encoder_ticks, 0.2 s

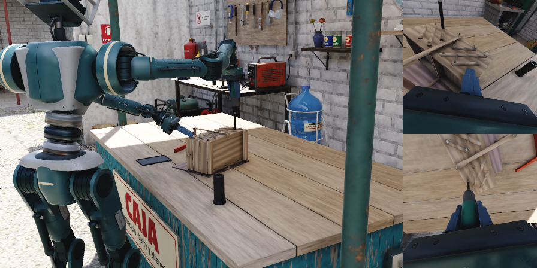R joints 84 55 -70 65 -107 94 -137, 563 -472 323, 14 -10 -99, 58 82 0, 32. L joints 66 -12 -102 62 -94 12 -17, 421 -312 169, 12 -87 -47, -99 -13 -1, 0. Torso joints 469. Base. Camera -1197 -972 599, 91 34 -24, 35 -94 -3
2999,2679,1251,2791,836,3123,485,32,2795,1914,892,2749,983,2187,1857,0,469,0,0,2048

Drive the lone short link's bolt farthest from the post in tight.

2994,2677,1250,2785,838,3118,482,0,2793,1912,894,2744,990,2190,1848,0,468,0,0,2048
